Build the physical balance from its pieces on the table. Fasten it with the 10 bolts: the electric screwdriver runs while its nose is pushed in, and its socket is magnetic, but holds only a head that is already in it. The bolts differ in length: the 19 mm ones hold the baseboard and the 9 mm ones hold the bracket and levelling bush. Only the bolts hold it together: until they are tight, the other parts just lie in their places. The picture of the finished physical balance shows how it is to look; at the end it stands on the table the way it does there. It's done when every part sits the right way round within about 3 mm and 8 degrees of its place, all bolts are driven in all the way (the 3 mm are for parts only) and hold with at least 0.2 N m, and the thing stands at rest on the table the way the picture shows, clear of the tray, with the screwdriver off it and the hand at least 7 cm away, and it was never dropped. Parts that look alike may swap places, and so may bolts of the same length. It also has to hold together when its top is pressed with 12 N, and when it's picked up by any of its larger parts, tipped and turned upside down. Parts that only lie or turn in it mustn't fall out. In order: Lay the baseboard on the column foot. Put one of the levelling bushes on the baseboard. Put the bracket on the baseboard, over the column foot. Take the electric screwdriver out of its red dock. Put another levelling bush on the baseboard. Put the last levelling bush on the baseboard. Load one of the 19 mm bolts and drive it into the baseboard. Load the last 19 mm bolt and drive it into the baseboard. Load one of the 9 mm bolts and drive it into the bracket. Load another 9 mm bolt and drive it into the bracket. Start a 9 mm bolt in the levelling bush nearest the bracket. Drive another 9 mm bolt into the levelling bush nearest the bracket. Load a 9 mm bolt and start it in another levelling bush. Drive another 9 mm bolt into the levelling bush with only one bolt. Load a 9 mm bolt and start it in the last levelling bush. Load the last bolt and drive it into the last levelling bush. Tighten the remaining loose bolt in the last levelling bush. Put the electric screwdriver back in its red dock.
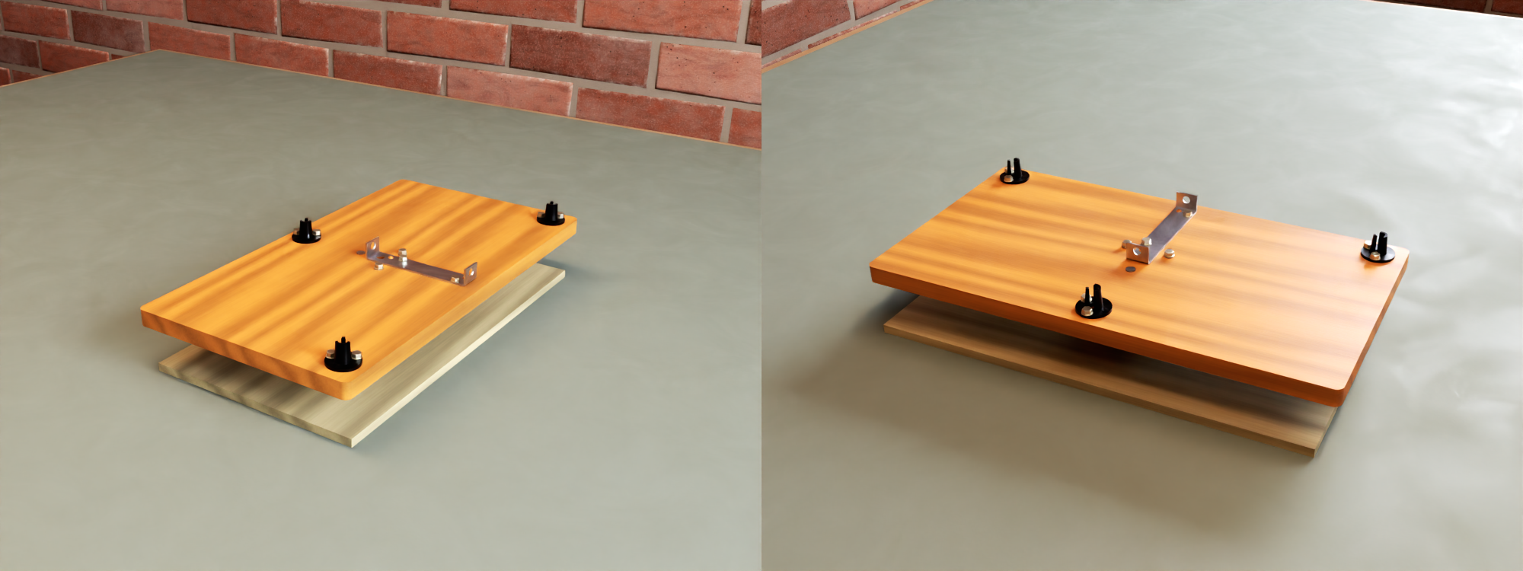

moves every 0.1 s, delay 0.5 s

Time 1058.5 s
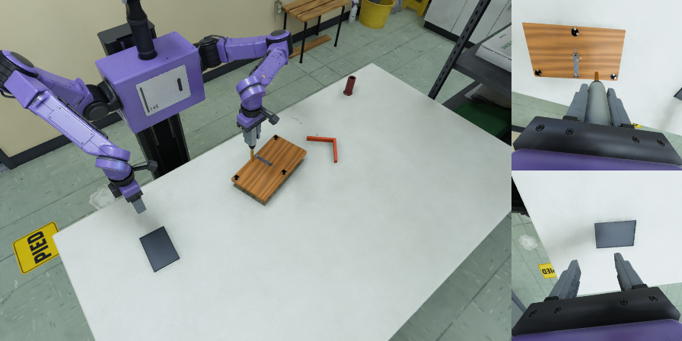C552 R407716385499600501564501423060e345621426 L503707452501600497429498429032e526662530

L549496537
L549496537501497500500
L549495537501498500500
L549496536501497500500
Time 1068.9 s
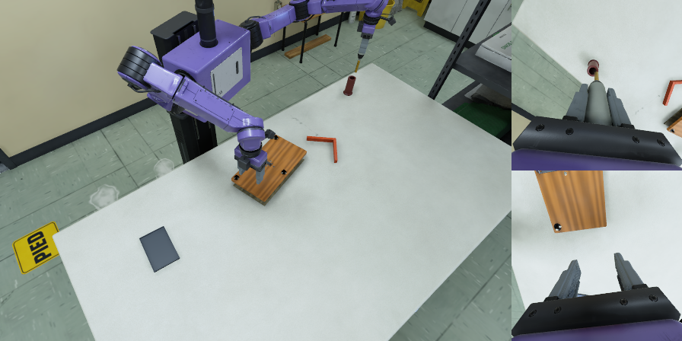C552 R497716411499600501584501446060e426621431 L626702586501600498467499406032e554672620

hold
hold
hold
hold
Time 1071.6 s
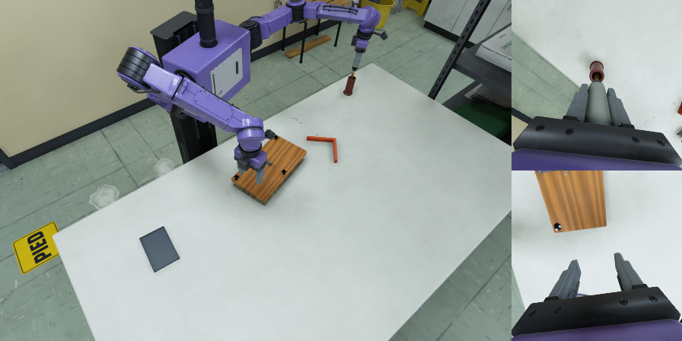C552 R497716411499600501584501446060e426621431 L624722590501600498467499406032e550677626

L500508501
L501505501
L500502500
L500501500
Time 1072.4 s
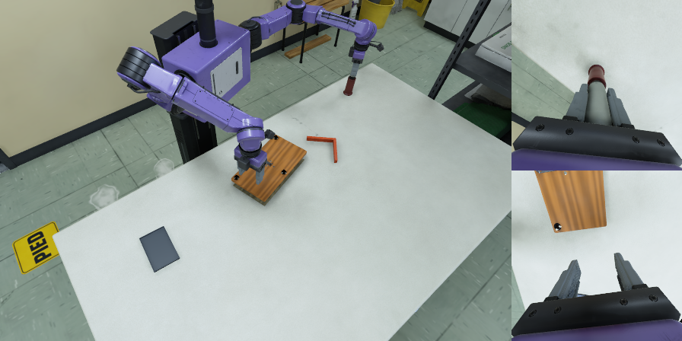C552 R497716411499600501584501446060e426621431 L625734590501600498467498406032e549679626

L500502500500500500530
hold
hold
hold
hold
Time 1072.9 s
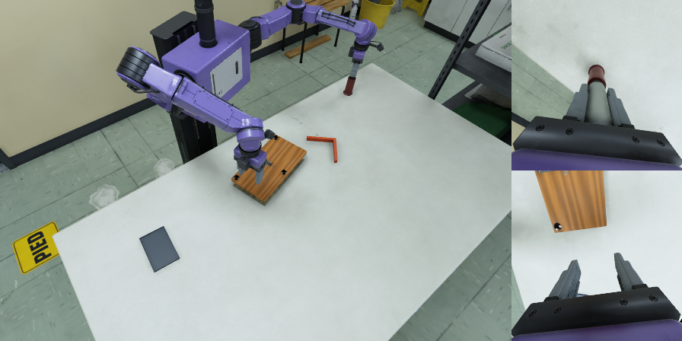C552 R497716411499600501584501446060e426621431 L625734590501600498467499406032e549679626

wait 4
L500495500
L500487500
L500472500
L498460501
L498450500
L500445500
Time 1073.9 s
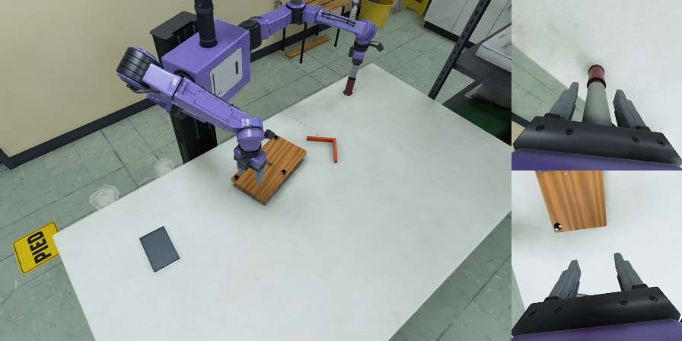C552 R497716411499600501584501446060e426621431 L624734590501600498467499406062e549679626

L501445500
L501448500
L501457500
L501468499e507494491
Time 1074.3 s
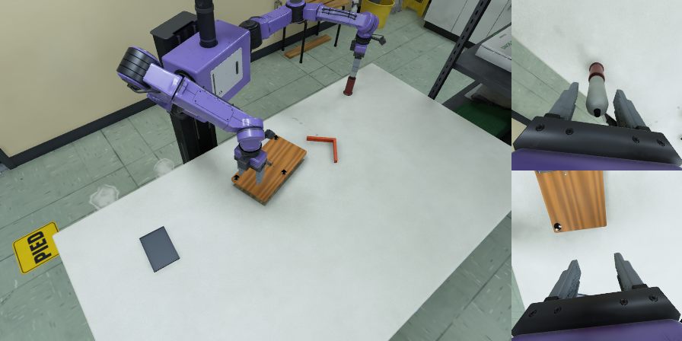C552 R497716411499600501584501446060e426621431 L624724590502600498467499406062e549677626

L500481499
hold
L500498500
hold
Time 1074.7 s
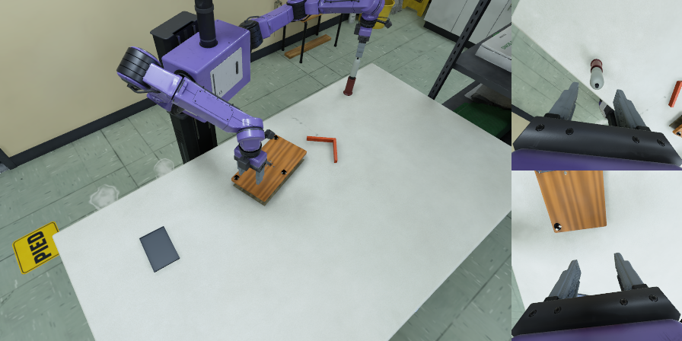C552 R497716411499600501584501446060e426621431 L625705590502600498467499406062e551674624

hold
hold
hold
hold
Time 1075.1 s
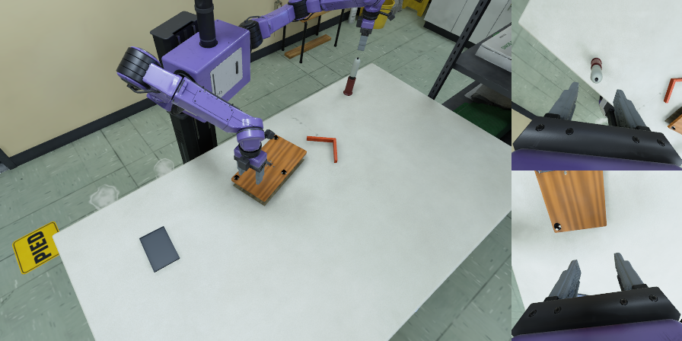C552 R497716411499600501584501446060e426621431 L625698590501600498467499406062e553672622

hold
hold
hold
hold
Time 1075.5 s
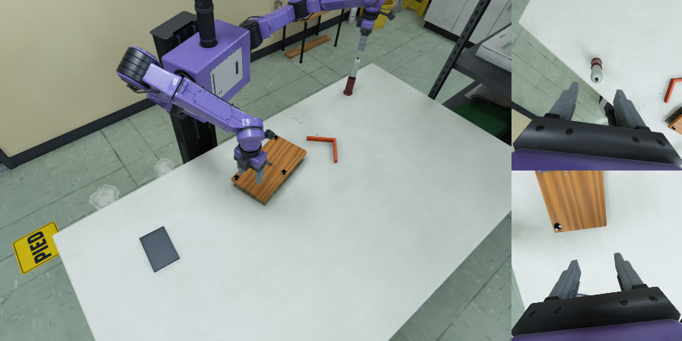C552 R497716411499600501584501446060e426621431 L625698590501600498467499406062e553672622

hold
hold
hold
hold
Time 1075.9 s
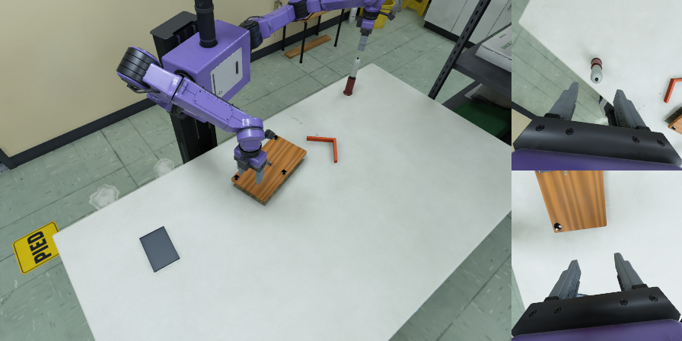C552 R497716411499600501584501446060e426621431 L625698590501600498467499406062e553672622

done
